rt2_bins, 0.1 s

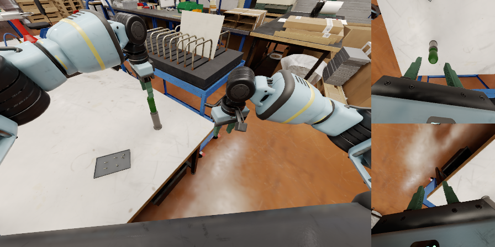R 474 -172 154, 1 0 -100, -19 98 0, 46. L 642 119 242, 0 0 -100, 86 50 0, 56. Base. Camera 193 -6 542, 65 -5 -76, -8 -100 0

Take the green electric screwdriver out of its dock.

0 128 128 128 128 128 128 149 129 128 120 128 128 128 125 128 128 128
